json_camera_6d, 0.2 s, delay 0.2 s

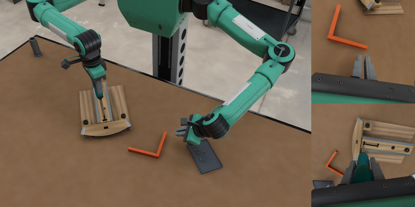R -225 -63 1134, 2 68 73, -53 -62 59, 34. L 95 118 1186, -55 19 82, 29 -87 40, 6. Base. Camera 1034, 0 -69 -73
{"right": {"position": [-0.225, -0.063, 1.134], "rotation": [-0.851, 0.393, -0.349, -0.525, -0.616, 0.587], "gripper": 0.034}, "left": {"position": [0.095, 0.118, 1.186], "rotation": [-0.785, -0.454, -0.421, 0.290, -0.871, 0.397], "gripper": 0.006}, "base": [0.000, 0.000, 0.000]}

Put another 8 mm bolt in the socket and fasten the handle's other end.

{"right": {"position": [-0.234, -0.051, 1.151], "rotation": [-0.850, 0.393, -0.351, -0.526, -0.617, 0.585], "gripper": 0.001}, "left": {"position": [0.151, 0.139, 1.199], "rotation": [-0.975, -0.060, -0.213, -0.067, -0.837, 0.543], "gripper": 0.008}, "base": [0.000, 0.000, 0.000]}
